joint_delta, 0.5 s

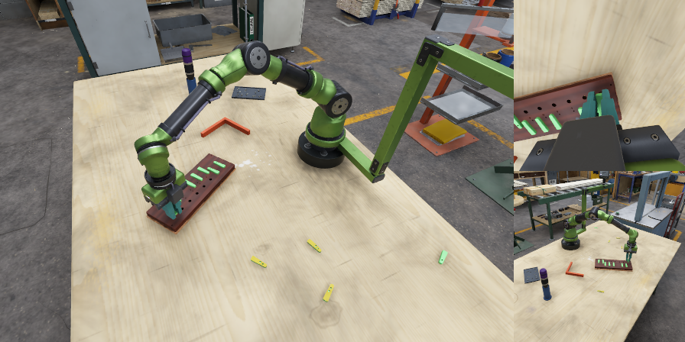R joints 6 54 29 67 -47 77 -119, 537 89 815, 0 0 -100, 87 50 0, 11. Camera 520 583 1430, -29 -63 -72, -91 41 1

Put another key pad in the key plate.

R504512504492491497448497
